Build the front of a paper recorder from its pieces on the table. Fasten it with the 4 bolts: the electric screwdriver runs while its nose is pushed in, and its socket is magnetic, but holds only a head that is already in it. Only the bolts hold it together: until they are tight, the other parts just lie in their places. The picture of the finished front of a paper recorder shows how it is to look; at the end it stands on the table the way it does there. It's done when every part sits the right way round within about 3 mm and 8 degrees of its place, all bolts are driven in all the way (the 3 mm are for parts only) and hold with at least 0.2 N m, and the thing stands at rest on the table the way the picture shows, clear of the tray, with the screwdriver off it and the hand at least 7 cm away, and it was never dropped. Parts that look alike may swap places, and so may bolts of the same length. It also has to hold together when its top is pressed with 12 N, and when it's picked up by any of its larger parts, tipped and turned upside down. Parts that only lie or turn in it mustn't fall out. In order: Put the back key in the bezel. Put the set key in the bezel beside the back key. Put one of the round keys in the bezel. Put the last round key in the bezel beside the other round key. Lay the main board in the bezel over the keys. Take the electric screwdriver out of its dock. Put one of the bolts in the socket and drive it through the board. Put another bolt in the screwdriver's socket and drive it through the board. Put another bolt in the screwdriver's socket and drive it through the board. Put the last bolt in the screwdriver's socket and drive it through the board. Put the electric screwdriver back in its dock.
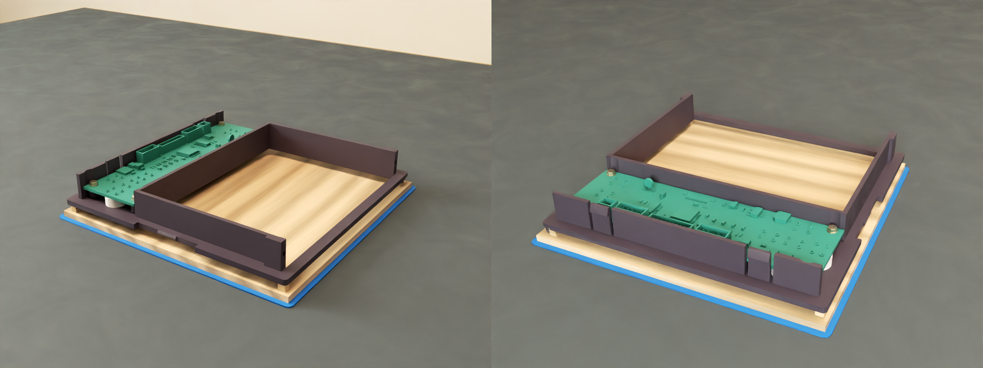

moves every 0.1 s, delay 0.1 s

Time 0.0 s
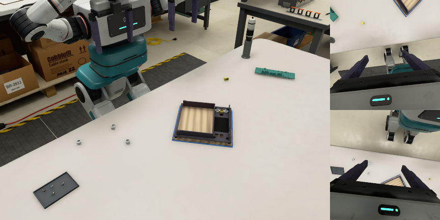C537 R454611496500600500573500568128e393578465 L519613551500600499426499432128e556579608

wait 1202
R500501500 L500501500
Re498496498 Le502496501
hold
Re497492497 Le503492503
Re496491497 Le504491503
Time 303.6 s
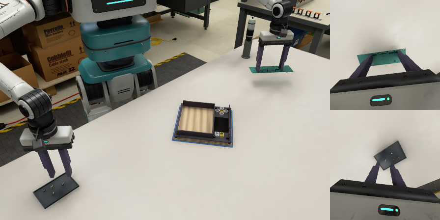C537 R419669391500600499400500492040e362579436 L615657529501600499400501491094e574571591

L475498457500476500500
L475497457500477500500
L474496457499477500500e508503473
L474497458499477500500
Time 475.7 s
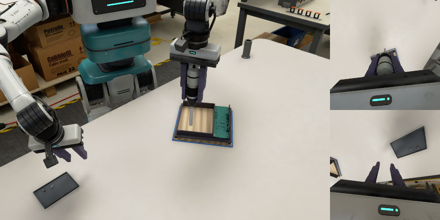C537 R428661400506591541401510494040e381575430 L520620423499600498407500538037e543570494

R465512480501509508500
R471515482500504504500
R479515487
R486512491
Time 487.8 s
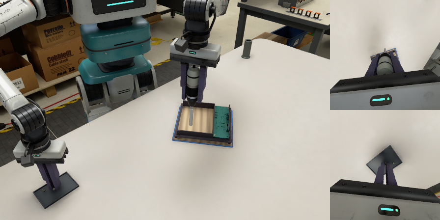C537 R414677386500600499400500503020e367574434 L520621423499600499407500538037e543570494

hold
hold
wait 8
R500499500
R500495500
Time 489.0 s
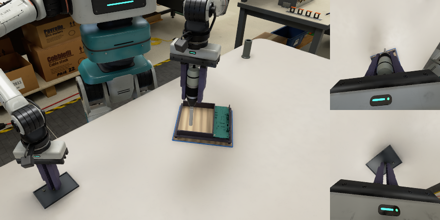C537 R413677386500600500400500503010e367574434 L520620423499600499407500538037e543570494

R500490500500500500518
R500487500
R500485500500500500530
R500486500
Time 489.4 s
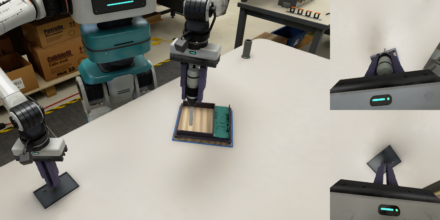C537 R413674386500600500400500502010e366573434 L520620423499600499407500538037e543570494

R500490500
R500495500
hold
hold
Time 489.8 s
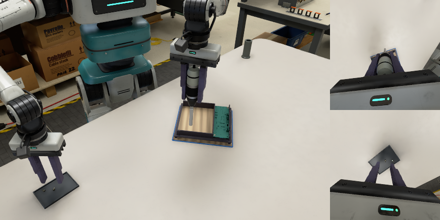C537 R414669386500600499400500503040e365571434 L520620423499600499407500538037e543570494

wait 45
R500500500500499500470
R500503500500496500500
R499507501500492500500
R498510501500489500500
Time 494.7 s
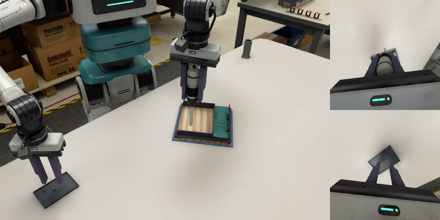C537 R414670386500600500400500498025e365571434 L520620423499600499407500538037e543570494

R498511501500488500500
R498510501500490500500
R499509501499494500500
R500507500
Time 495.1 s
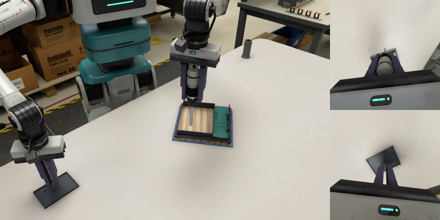C537 R413675386500600499401500483010e365574434 L520621423499600499407500538037e543570494

R501506500500499500500e504499498
R501503500
hold
hold
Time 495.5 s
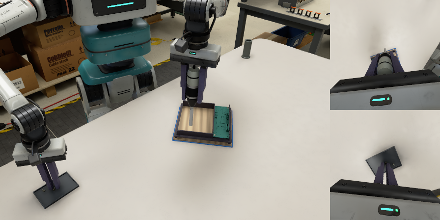C537 R413677386500600499402500481010e366574434 L520621423499600499407500537037e542571494

hold
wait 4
R500501500
R500502500500500500491
hold
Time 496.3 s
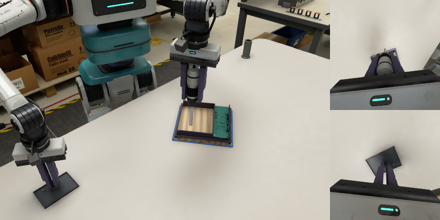C537 R413677386500600499402500481010e366574434 L520621423499600499407500538037e542570494

hold
hold
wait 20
R499499500
R500492500
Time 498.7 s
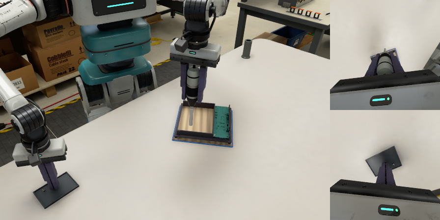C537 R413677386500600499402500481002e366574434 L520620423499600499407500538037e542570494

R501483501
R512479504499496496500
R525481508497491491500
R537488512495486486500
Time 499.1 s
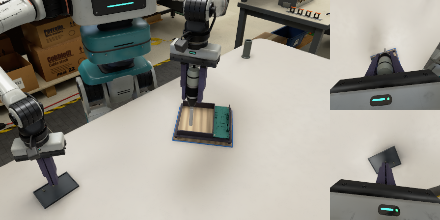C537 R415671387503600498402502479002e364572435 L520621423499600499407500538037e542570494

R547494515494482482500
R550498518494481480500
R551497519494481479500
R552497520494481479500e497511502
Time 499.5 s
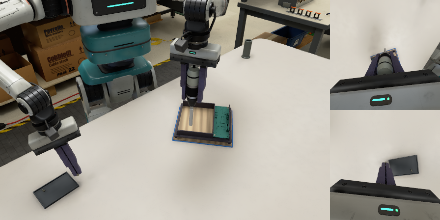C537 R434668393528596494413522455002e359573437 L520621423499600499407500538037e542570494

R553497520493481479500
R554497520491481479500
R553497521490482480500
R552496520488485480500
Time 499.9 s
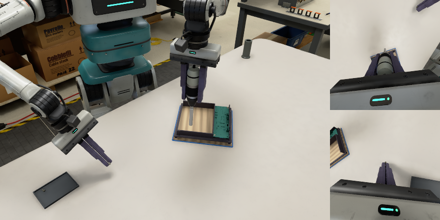C537 R458667401557582496440538430002e359579437 L520621423499600499407500538037e543570494

R552496520486487479500
R552495520484488479500
R552494519483489479500
R553493519483489479500
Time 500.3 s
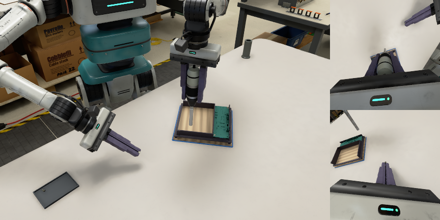C537 R481664410579561496468535412002e363591438 L520620423499600499407500538037e543570494

R552494519482490479500
R550494518482491479500
R547494517482491480500
R543494515486493483500
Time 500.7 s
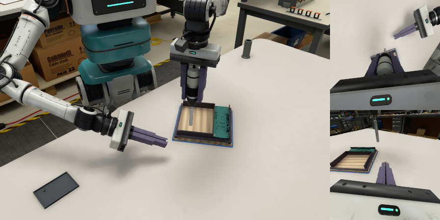C537 R504661418594533497492516402002e372618447 L520620423499600499407500538037e543570494

R539493513490495488500
R530492509494498493500
R519492505
R509495501499500500500
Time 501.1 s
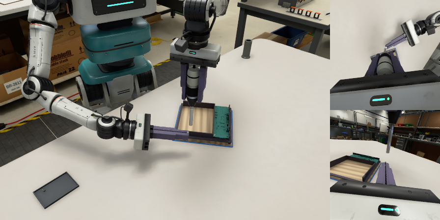C537 R520658424599515501501501400002e388633458 L520621423499600499407500538037e543570494

hold
hold
hold
hold
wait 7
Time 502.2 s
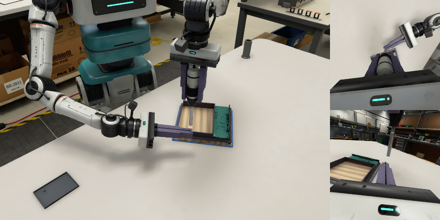C537 R522656424599515501501500400002e390633458 L520620423499600499407500538037e543570494

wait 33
R500499500
R499495499
R497490498
R497488498
R497489498
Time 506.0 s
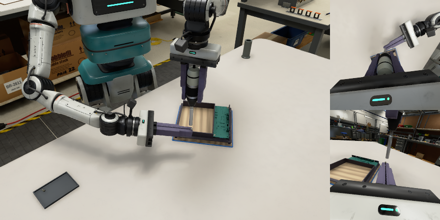C537 R522653423599515501501500400002e388631456 L520620423499600499407500538037e543570494

R497491499
R498492500
R500494500
R500496500
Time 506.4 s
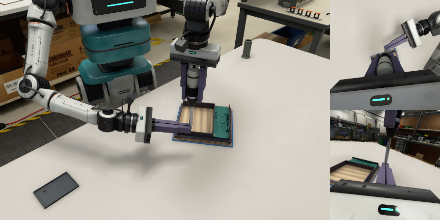C537 R521650423599515501501500400002e386630454 L520620423499600499407500538037e543570494

R500496500
hold
hold
hold
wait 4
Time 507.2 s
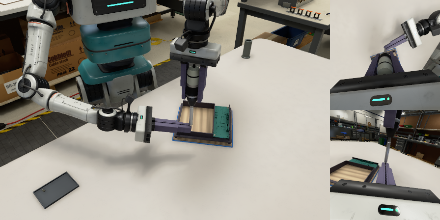C537 R521649423599515501501500400002e386629453 L520620423499600498407500538037e542570494

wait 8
R501498500
hold
R501498500
hold
R500499500
R500499501500500499500
hold
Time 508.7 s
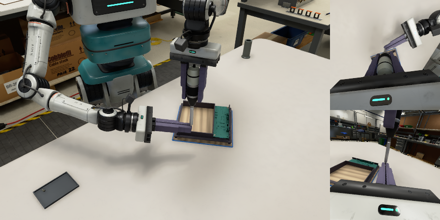C537 R521649422599515501501500400002e386629453 L520620423500600498407500537037e542570494

L499501500500500501500
R500498500
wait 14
R501498500
hold
R500498500
R499497500
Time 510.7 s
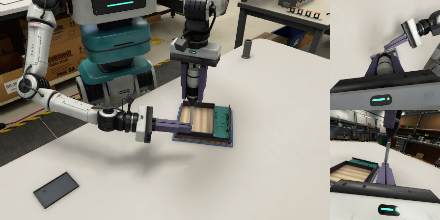C537 R521649423599515501501500400002e386629453 L520620423500600498407500537037e542570494

R499496501
R500494501
R500494500
R500495499
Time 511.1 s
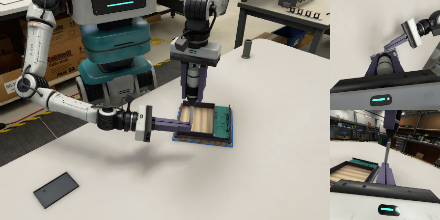C537 R521648423599515501501500400002e386628453 L520620423499600499407499537037e542570494

hold
R500497499
L500502501
hold
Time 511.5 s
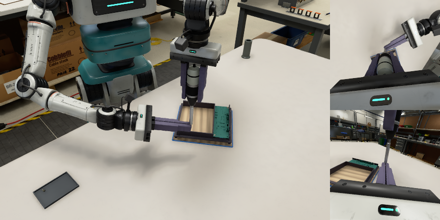C537 R521648422599515501501500400002e386628452 L520620423499600498407500537037e542570494

R500498500
R500500501
R501501501
R501502500
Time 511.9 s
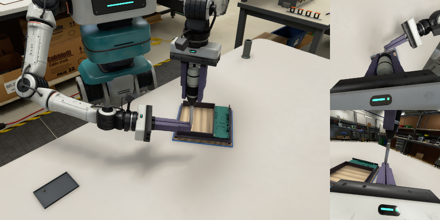C537 R521648422599515501501500400002e386628453 L520620423499600498407500537037e543570494

R500501500
hold
hold
hold
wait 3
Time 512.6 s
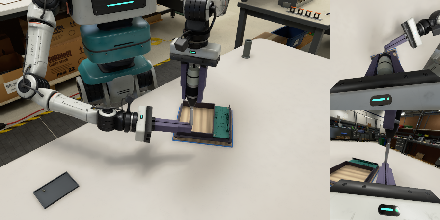C537 R521649422599515501501500400002e386629453 L520620423499600498407500537037e543570494

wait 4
R500499500500500500514
R500499500500500500510
hold
hold
hold
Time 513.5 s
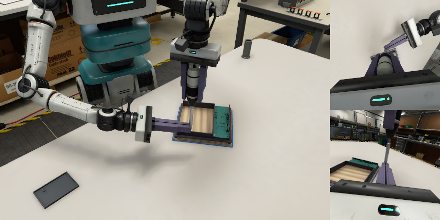C537 R521649422599515501501500400008e386629453 L520620423499600498407500537037e543570494

hold
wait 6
R500500501
R496502501
R490504500
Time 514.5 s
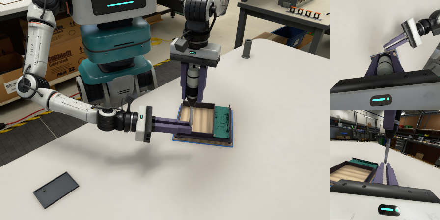C537 R521649422599515501501500400012e386629453 L520620423499600499407500537037e543570494

R487505500
R488505500
R493503499
hold
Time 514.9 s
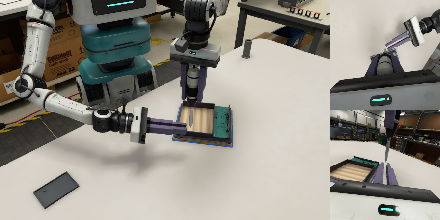C537 R516650422599515501501500400012e382630455 L519621423499600498407499538037e543570494

hold
R500500501
hold
hold
hold
hold
hold
R500500500
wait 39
R495500501
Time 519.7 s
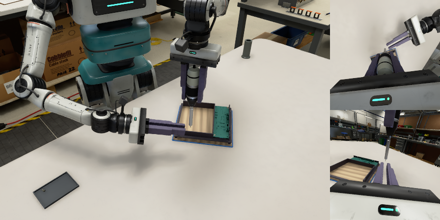C537 R516651422599515501501500400012e382630455 L520621423499600498407499537037e543570494

R488501502500499501500
R494502508499498506500e489485484
R511504516499497512497
R522504519499496515506 L505500502500504500500
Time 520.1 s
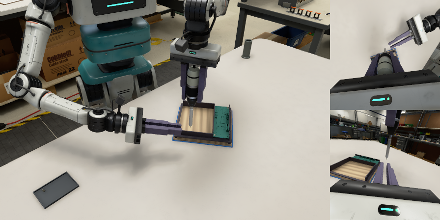C537 R513651424598519503503499400012e379627453 L519621423499600498407499537037e543570494

R524505520498496516500 L512502505500509500500
R524505521498496516500e537442463 L521506509500515500500
R523505521499495516500 L530509512500521500500
R523506521499495516500e547455485 L536511513500525500500
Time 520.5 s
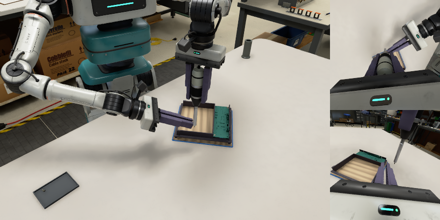C537 R524653433592539508509498400008e390605435 L524622425499600498413500549037e546572496

R524506520498496517492 L537511513501526500500
R524505520498497517500 L537511515501527500500
R523506520498496516500 L538512515500528500500
R523506520498496515500 L536513513500526500500
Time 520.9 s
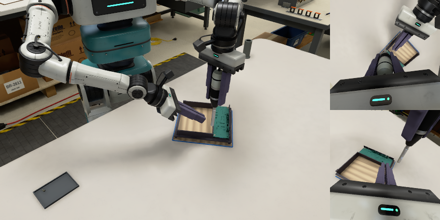C537 R535656442579560512516499401000e410590432 L541628431498600499439499579037e556575504

R523505520499496515500 L531514511500522500500
R518509516499497513500 L521515508500515500500
R511515510499498508500 L510517504500507499500
R504519505 L502516501500502499500
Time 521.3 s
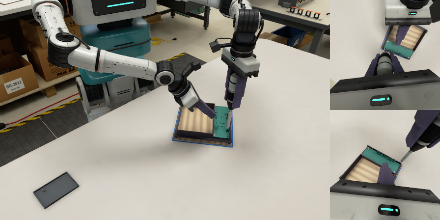C537 R544659450563576515522501403000e429586438 L554634436497600499467500594037e561578510

R501518502 L499510500
R500513501500500500500 L499507500
R500508500 L500505500
R500505500 L500503500
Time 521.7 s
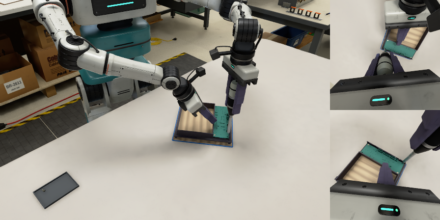C537 R545666452560578515523501403000e433590440 L555640436498600500469500595037e562581511

R500506500
hold
R499506500
hold
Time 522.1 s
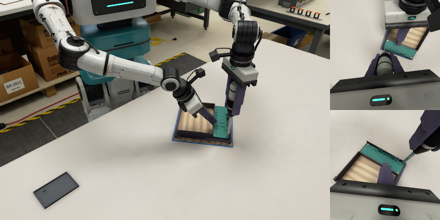C537 R546667451561578515523501403000e433591441 L555641436498600499469500595037e562581511

hold
L500499499500501500500
hold
hold
L501499500
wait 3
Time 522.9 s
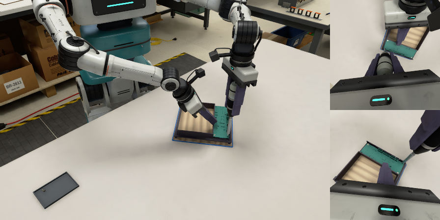C537 R546667451561578515523501403000e433591441 L555641436498600499469500595037e562581511

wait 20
L500502499
L500504499
L501504499
L501502499
